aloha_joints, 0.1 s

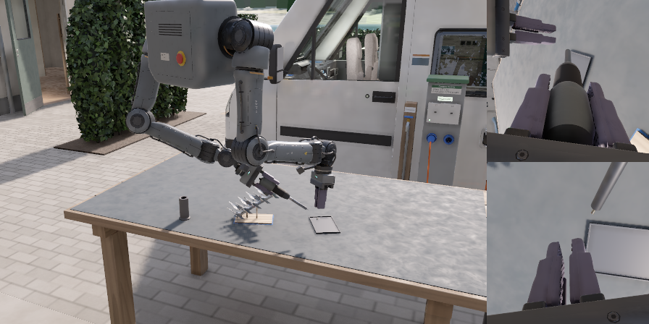R joints -11 3 5 94 -6 -92 25, 329 -303 132, -15 -6 -99, 40 91 -12, 11. L joints -25 5 -46 93 -2 -15 87, 232 -153 187, 48 -71 -51, -49 27 -83, 37. Torso joints 665. Base. Camera -932 -1284 820, 63 71 -31, 74 -67 -1
[-0.431, 0.086, -0.804, 1.623, -0.031, -0.257, 1.521, 0.39, -0.191, 0.059, 0.082, 1.646, -0.103, -1.606, 0.443, 0.12, 0.665, 0.000, 0.000, 0.000]

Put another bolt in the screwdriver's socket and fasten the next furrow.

[-0.415, 0.071, -0.800, 1.743, -0.008, -0.541, 1.503, 0.00, -0.163, 0.047, 0.116, 1.641, -0.250, -1.617, 0.229, 0.12, 0.665, 0.000, 0.000, 0.000]
